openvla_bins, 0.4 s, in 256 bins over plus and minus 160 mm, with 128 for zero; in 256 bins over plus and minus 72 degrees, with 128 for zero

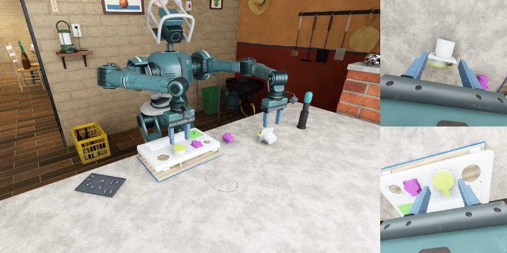R -41 49 852, 0 90 43, -83 24 -51, 58. L 379 -16 1015, 3 91 42, -90 20 -39, 65. Base. Camera 530, -1 -90 -43

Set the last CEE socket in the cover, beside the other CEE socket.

128 128 128 128 128 128 134 128 129 126 128 129 129 150 128 128 128
